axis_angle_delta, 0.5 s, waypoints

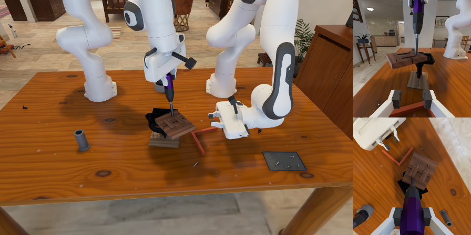R 465 28 315, 6 14 -99, 82 -58 -3, 31. L 481 201 134, 0 -100 0, -100 0 0, 34. Camera 1118 3 669, -78 6 -63, 7 100 1

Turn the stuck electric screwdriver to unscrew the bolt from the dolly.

right position: -0.1 -0.3 -0.1; rotation: -0.78 0.63 -0.06 1.8; gripper: 0.0
left position: 0.0 0.1 0.0
